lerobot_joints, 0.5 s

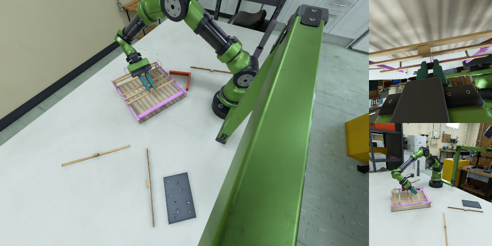R joints -16 50 -11 78 -10 113 -17, 376 138 74, -62 27 -74, -39 -92 0, 17. Camera 12 444 528, 23 -41 -88, -87 -49 0
{"j1.pos": -15.6, "j2.pos": 49.5, "j3.pos": -10.7, "j4.pos": 77.8, "j5.pos": -10.0, "j6.pos": 113.3, "j7.pos": -16.9, "grip.pos": 18}

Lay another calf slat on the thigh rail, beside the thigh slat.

{"j1.pos": -15.3, "j2.pos": 51.0, "j3.pos": -10.4, "j4.pos": 77.4, "j5.pos": -9.7, "j6.pos": 113.0, "j7.pos": -17.0, "grip.pos": 34}
